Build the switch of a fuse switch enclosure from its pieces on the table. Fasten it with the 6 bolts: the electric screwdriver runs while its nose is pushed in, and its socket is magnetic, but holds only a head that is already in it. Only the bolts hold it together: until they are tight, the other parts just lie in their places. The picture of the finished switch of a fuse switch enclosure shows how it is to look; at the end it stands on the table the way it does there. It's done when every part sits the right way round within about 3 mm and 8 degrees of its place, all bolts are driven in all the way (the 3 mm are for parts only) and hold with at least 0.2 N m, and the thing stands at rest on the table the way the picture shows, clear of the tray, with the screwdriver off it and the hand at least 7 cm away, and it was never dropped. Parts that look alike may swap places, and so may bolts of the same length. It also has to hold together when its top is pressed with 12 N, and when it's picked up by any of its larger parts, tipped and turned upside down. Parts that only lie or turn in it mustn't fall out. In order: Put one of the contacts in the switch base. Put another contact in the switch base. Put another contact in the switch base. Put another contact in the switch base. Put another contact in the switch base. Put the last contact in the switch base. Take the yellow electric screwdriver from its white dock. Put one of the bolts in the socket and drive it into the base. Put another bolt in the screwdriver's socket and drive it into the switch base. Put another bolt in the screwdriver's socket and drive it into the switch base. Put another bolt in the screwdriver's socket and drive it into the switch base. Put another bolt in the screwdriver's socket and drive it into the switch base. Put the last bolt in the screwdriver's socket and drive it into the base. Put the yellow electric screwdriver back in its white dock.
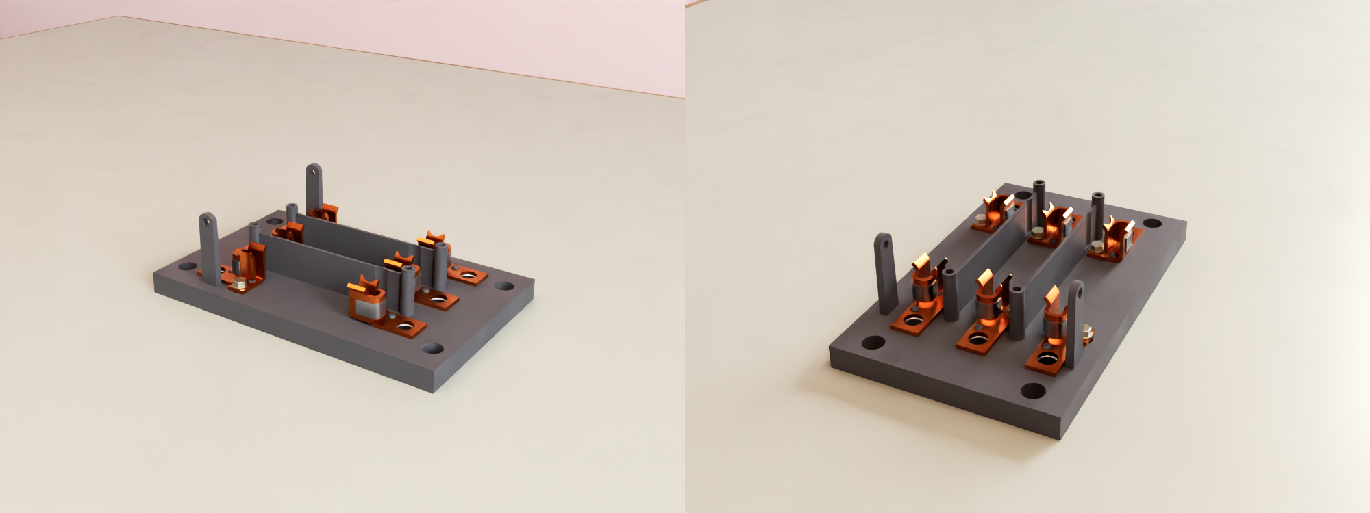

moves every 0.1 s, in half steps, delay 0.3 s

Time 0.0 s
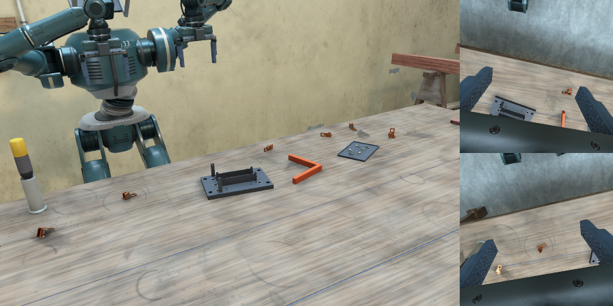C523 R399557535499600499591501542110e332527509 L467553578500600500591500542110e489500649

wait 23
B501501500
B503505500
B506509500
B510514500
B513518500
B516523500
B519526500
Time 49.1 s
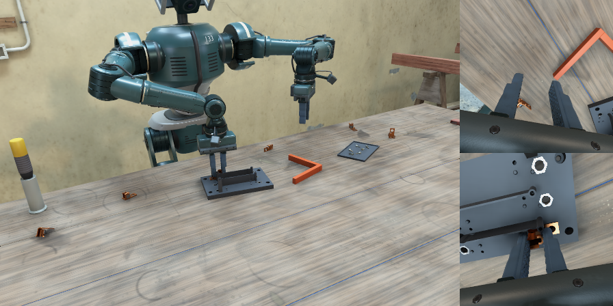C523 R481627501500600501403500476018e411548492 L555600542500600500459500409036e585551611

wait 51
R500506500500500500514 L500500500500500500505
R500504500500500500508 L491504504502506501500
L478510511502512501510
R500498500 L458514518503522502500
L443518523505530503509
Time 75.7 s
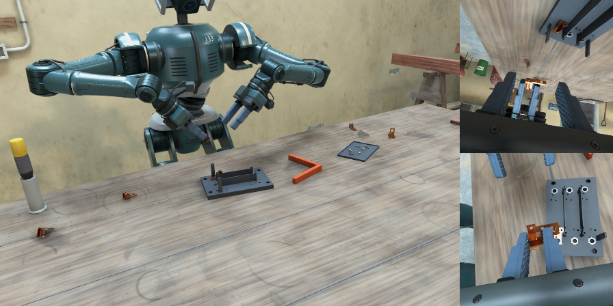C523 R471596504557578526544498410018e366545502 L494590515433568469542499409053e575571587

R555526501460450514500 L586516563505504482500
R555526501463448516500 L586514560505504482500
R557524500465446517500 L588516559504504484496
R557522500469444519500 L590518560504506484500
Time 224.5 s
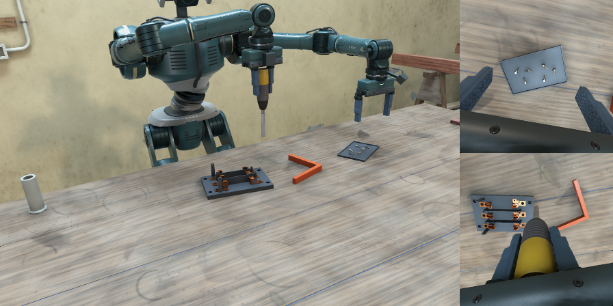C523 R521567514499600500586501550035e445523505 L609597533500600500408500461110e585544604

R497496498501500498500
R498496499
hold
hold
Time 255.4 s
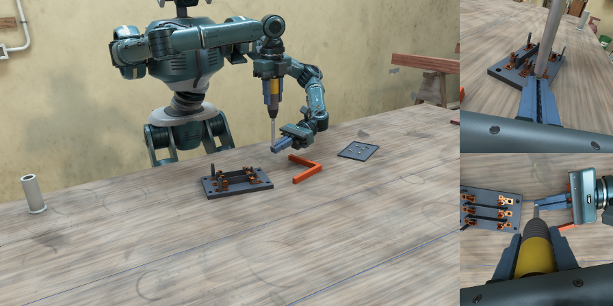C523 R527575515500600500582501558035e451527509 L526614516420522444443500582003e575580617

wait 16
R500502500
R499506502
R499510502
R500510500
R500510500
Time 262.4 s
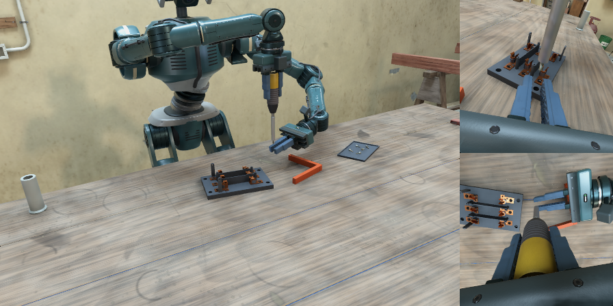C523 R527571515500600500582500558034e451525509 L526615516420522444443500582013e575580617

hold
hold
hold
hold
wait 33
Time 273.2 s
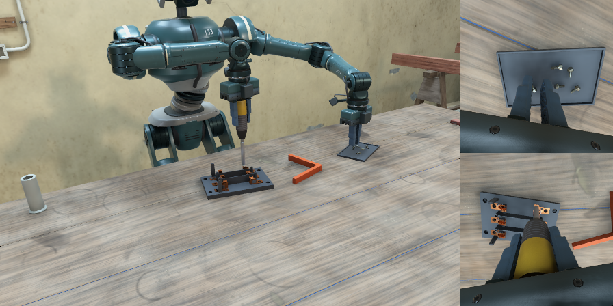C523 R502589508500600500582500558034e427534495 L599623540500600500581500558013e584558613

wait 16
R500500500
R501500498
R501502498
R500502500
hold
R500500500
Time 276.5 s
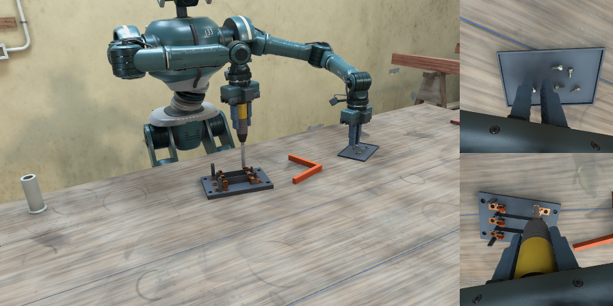C523 R502591508500600500582501558034e427535495 L599623540500600500581500558013e584558613

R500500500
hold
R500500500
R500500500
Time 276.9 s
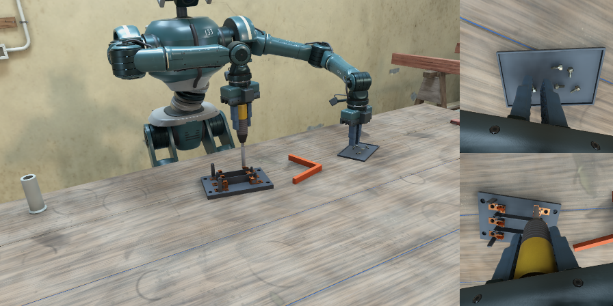C523 R502591508500600500582501558034e427535495 L599623540500600500581500558013e584558613

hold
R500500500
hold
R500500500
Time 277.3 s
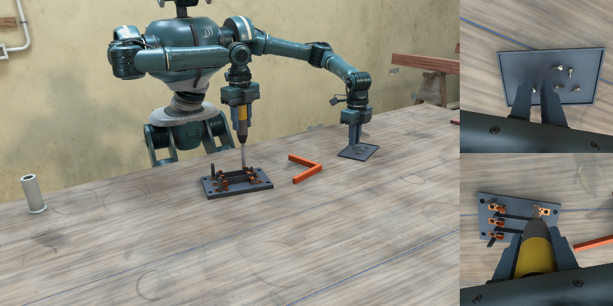C523 R502592508500600500582501558034e427536495 L599623540500600500581500558013e584558613

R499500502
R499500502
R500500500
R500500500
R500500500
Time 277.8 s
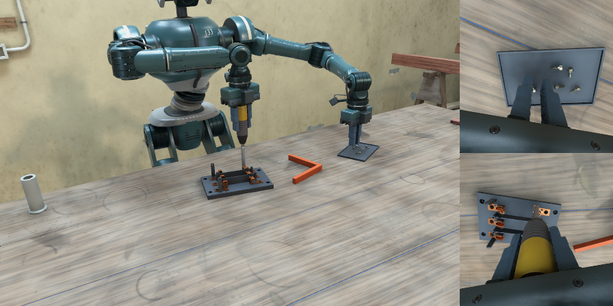C523 R502592508500600500582501558034e427536495 L599623540500600500581500558013e584558613

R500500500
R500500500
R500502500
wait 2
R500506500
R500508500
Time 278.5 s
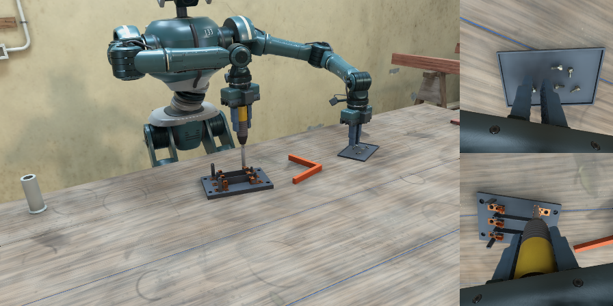C523 R502593508500600500582501558034e427536495 L599623540500600500581500558013e584558613

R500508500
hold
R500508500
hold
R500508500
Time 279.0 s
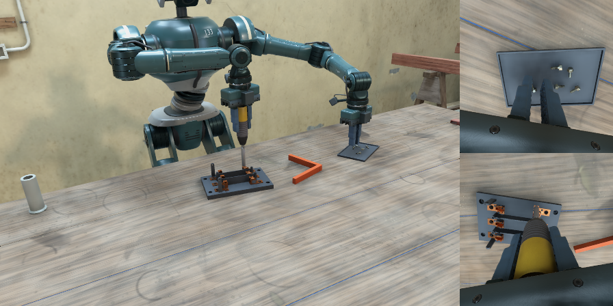C523 R502593508500600500582501558034e427536495 L599623540500600500581500558013e584558613

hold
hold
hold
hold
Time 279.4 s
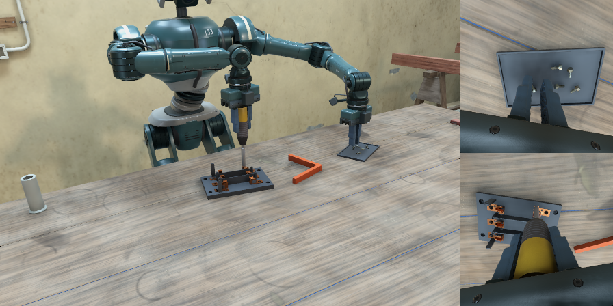C523 R502593508499600500582501558034e428537495 L599623540500600500581500558013e584558613

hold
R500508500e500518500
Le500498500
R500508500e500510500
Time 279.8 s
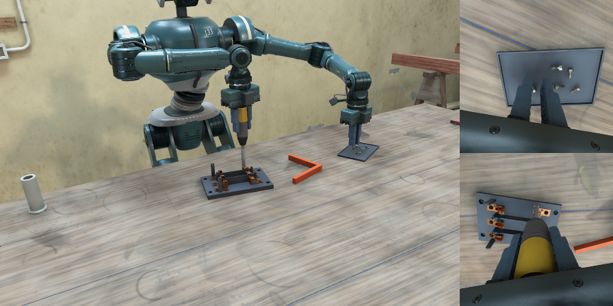C523 R502593508499600500582501558034e428537495 L599623540500600500581500558013e584558613

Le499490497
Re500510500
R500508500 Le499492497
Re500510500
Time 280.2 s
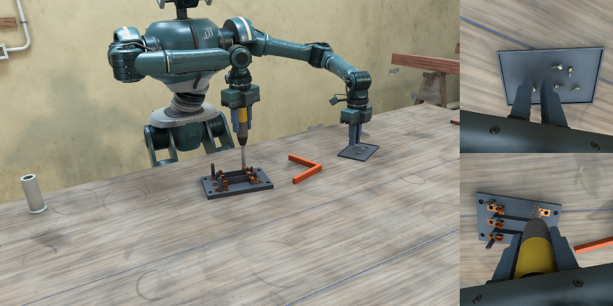C523 R502594508500600499582501558034e428538495 L599623540500600500581500558013e584558613

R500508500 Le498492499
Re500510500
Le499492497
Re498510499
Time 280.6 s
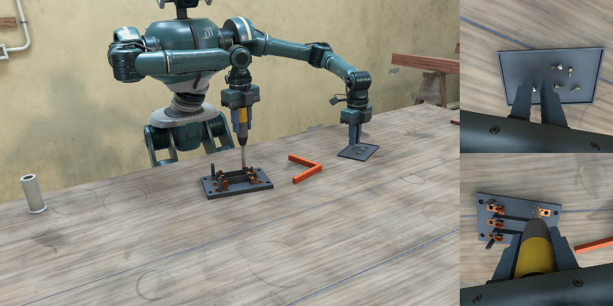C523 R502594508500600499582501558034e428538495 L599623540500600500581500558013e584558613

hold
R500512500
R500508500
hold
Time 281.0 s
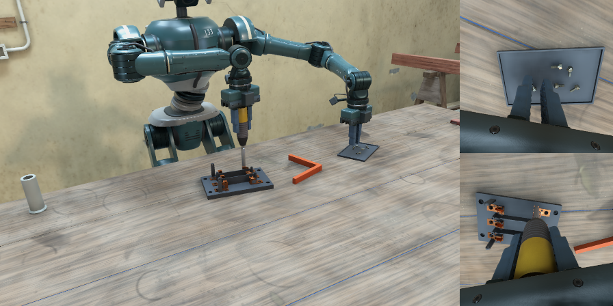C523 R502594508500600499582501558034e428538495 L599623540500600500581500558013e584558613

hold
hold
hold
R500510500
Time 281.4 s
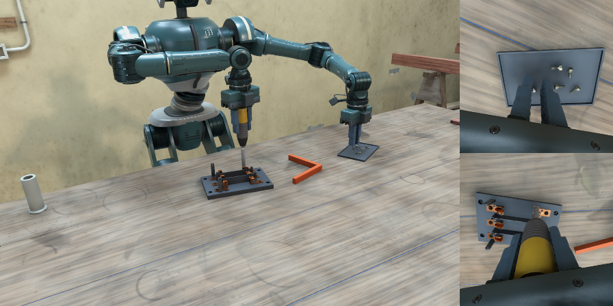C523 R502594508500600499582501558034e428539495 L599623540500600500581500558013e584558613

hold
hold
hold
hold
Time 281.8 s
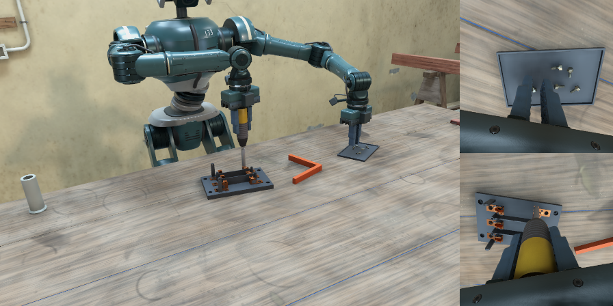C523 R502594508500600499582501558034e428539495 L599623540500600500581500558013e584558613

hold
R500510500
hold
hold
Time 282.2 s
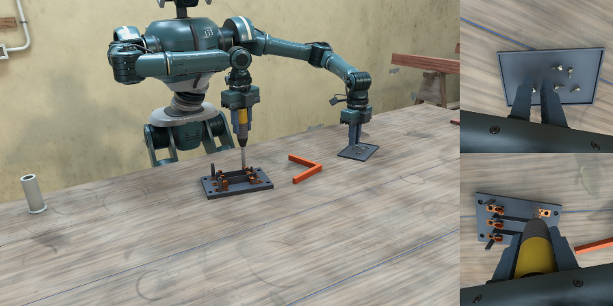C523 R502594508500600499582501558034e428539495 L599623540500600500581500558013e584558613

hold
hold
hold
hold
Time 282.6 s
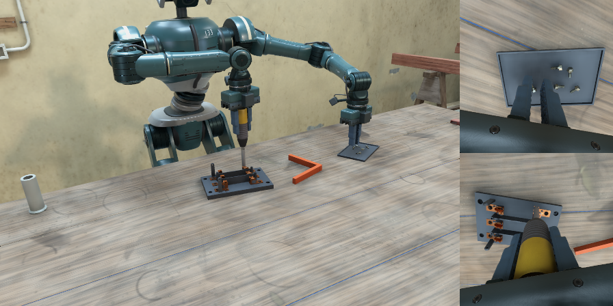C523 R502595508500600499581501558034e428539495 L599623540500600500581500558013e584558613

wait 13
L500490500500498500500
L500474500500494500500
L511464509500484500500
L529464526502470501500
L541482537502460501500
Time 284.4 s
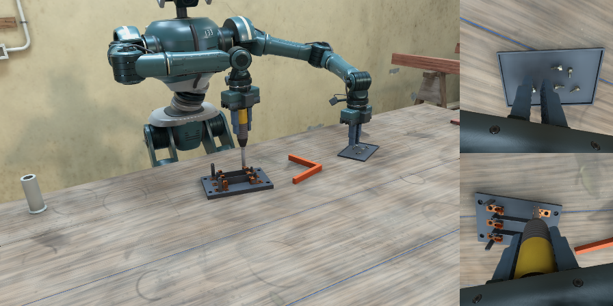C523 R502595508499600499582501558034e428539495 L599622540500600500581500559013e584558613

L541510537500458500500
L528532527500468500500
L513538514500482500500
L501530503500492500500
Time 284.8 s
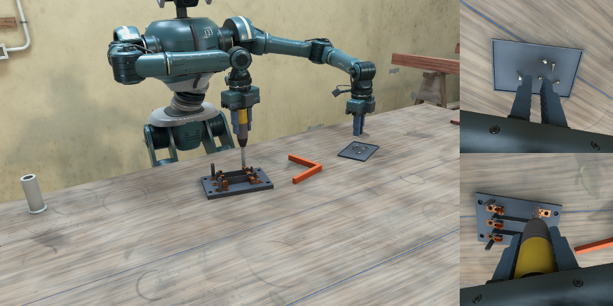C523 R502595508500600499582501558034e428539495 L604615545500600500568500573013e585555617

hold
L500504500
hold
hold
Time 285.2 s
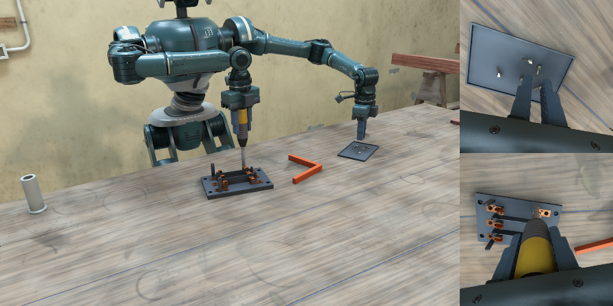C523 R502595508499600499582501558034e428539495 L608622549500600500555500584013e584556619

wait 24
L500500500500500500503
L500510500500502500500
L503526499500504500495
L504534500500506500500
L503530502
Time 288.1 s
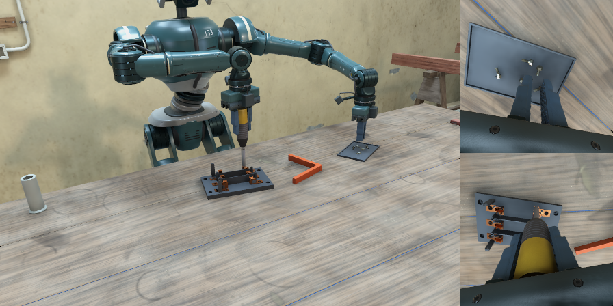C523 R502595508500600499582501558034e428539495 L607622549500600500555500584016e584556619

L503522502500502500500
L502516501500502500500
L500510500
hold
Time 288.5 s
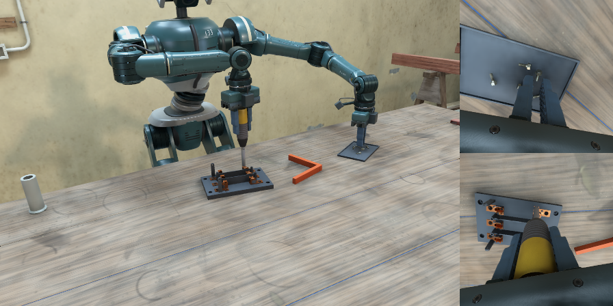C523 R502595508499600499582501558034e428539495 L608628549500600500558500582011e584558618

hold
L500502500500500500489
hold
hold
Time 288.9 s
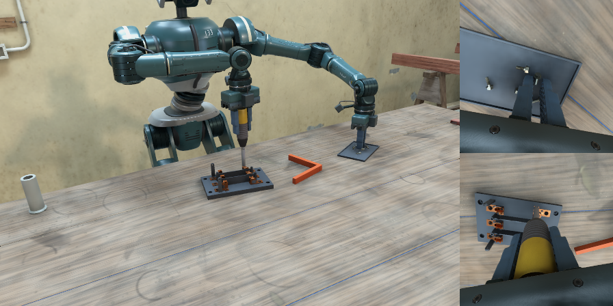C523 R502595508500600499582501558034e428539495 L608630549500600500558500581011e584559618

hold
hold
hold
hold
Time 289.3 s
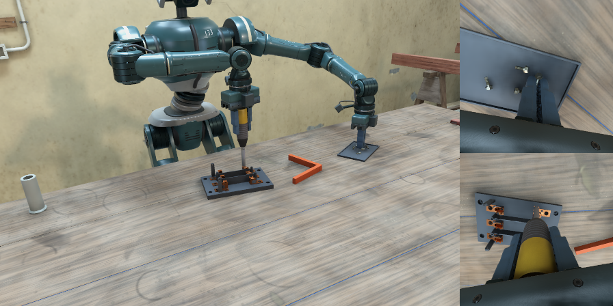C523 R502595508500600499582501558034e428539495 L608630549500600500558500581003e584559618

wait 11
L498490499
L498470499
L495444497501498503500
L487424495500496509500
L464432482502492517500
L435464465503488527500
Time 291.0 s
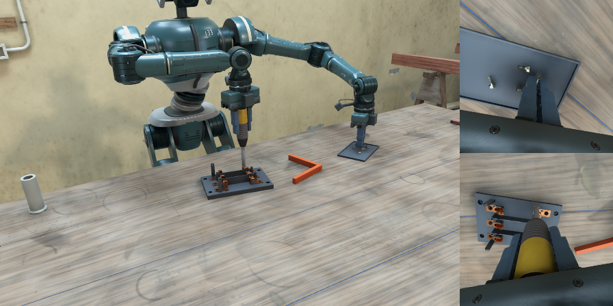C523 R502595508499600499582501558034e428539495 L608627549500600500558500581003e584558618

L412490453505484532500
L407494450504484534500
L407494450505484535500
L406498451506484533500
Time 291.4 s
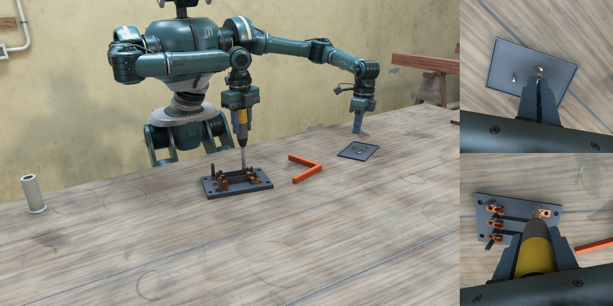C523 R502595508500600499582501558034e428539495 L600615545488599500553506584003e584555616

R500510500 L404498450506486533500
L406492451506486533500e488516456
L406490454508486534500
L406494454511486534500
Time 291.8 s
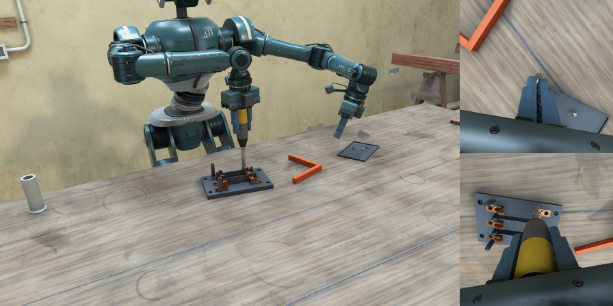C523 R502595508500600499582501558034e428539495 L580614535464593501540514591003e583560607

L406496454511488534500
L407494452511488534500
L409494449511488534500
L411494445511488534500
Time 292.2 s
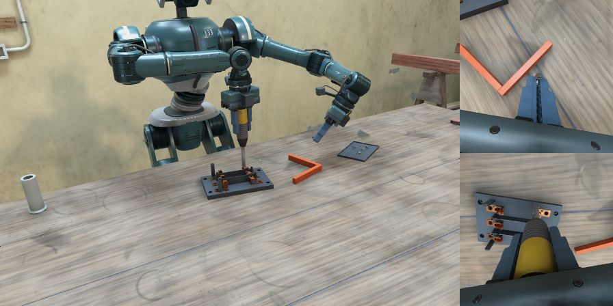C523 R502595508500600499582501558034e428539495 L560612525442581502527516595003e579564597

L411492445514490533500
L409494446514490533500
L408494448514490533500
L409494449514492533500
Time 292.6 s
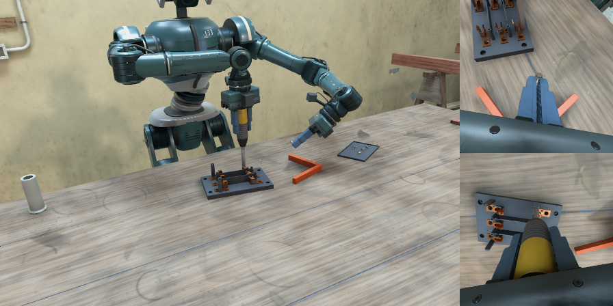C523 R502595508500600499582501558034e428539495 L541611514423564503515513598003e573571587

L415496455514494528500
L421502465512496523500
L430510477507496516500
L437520490
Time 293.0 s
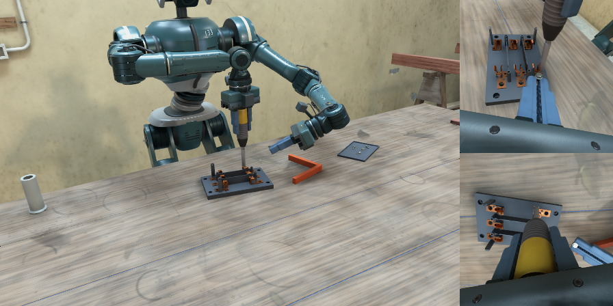C523 R502595508500600499582501558034e428539495 L521609503410543503506505600003e562576575

L442526497
L443528500500500500500
L450526499
L459522500
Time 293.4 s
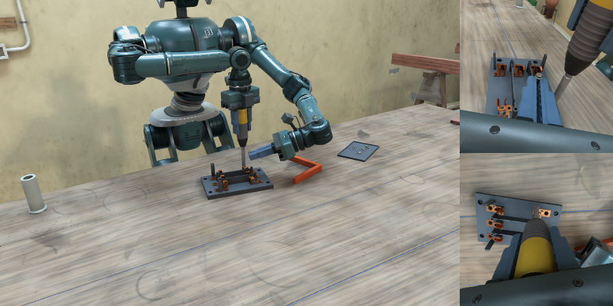C523 R502595508500600499582501558034e428539495 L506611498405531503503499600003e553581569

L471516502
hold
L498502499
hold
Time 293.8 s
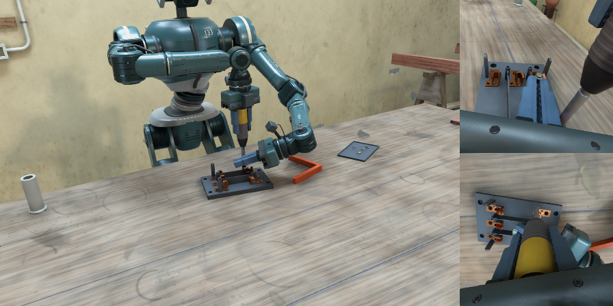C523 R502595508500600499582501558034e428539495 L495617498405531504503499600003e549585569

hold
hold
hold
hold
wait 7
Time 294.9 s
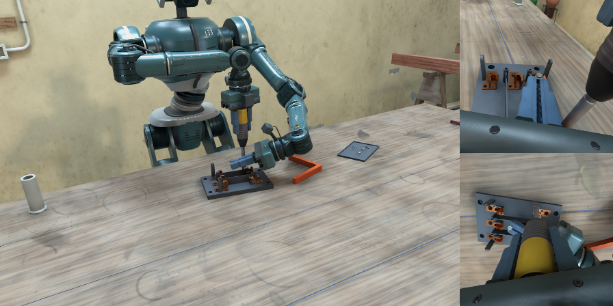C523 R502595508500600499582501558034e428539495 L493618498405531503503499600003e548585569

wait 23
L501508498
L499516497
L499518497
L501516498
R498504499 L501510498
R498496499
R498488499
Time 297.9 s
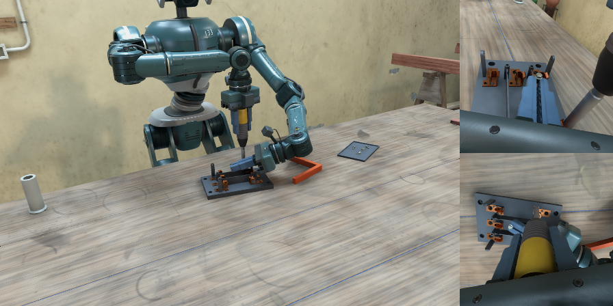C523 R502595508500600499582501558034e428539495 L493620497405531503503499600003e547586568

R500482500
R500460500
R500442500
R500430500 L502496501
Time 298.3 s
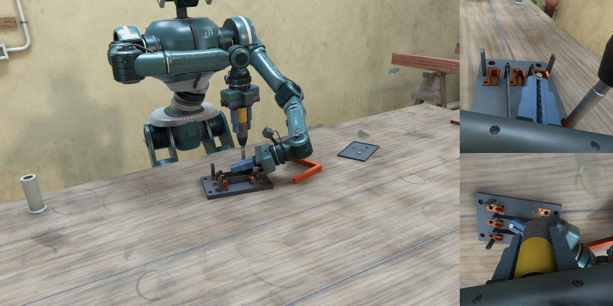C523 R502594508500600499582500558034e427538495 L493620497405530504504499600003e546586568

R502420501 L506480501
R513422505 L525468500
R527432509 L550470501
R547454510 L569482512499486502500
